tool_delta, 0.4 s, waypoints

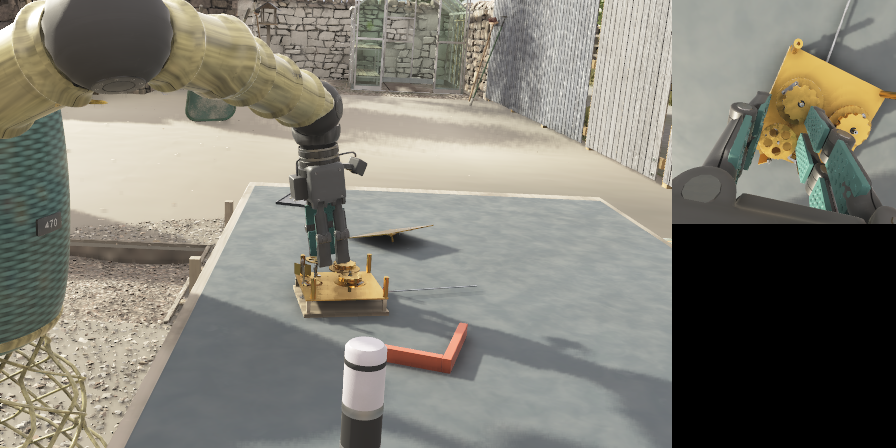R 4 352 1155, 14 99 5, 31 0 -95, 38. Camera 428, 1 26 97, 100 -5 0

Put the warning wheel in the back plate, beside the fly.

R500499502501498500489
